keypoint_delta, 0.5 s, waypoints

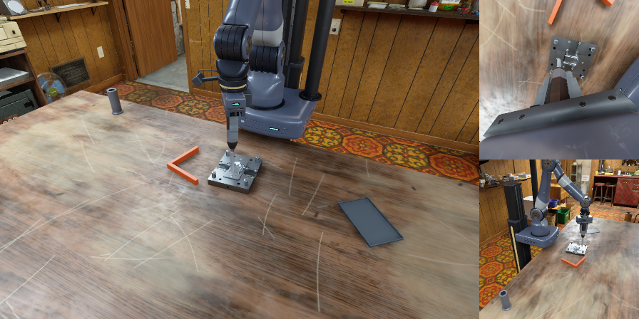R -12 379 629, 0 100 0, -15 0 99, 29. Base. Camera 1318, 1 60 80, 100 -2 0

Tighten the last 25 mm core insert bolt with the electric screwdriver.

R495512498495500528504500471
